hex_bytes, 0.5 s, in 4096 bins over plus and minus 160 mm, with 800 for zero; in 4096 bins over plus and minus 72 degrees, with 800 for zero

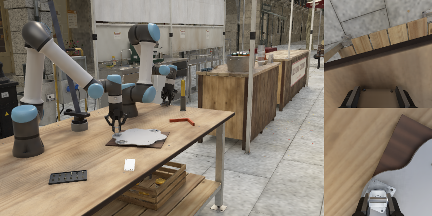R -263 518 1759, 0 100 0, 97 0 25, 22. L 27 545 2559, -19 97 -18, 69 0 -72, 50. Camera 576, 0 23 97, 100 2 0

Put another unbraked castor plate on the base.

7FF8008008018067FDD527E37F07BD7FB800801808
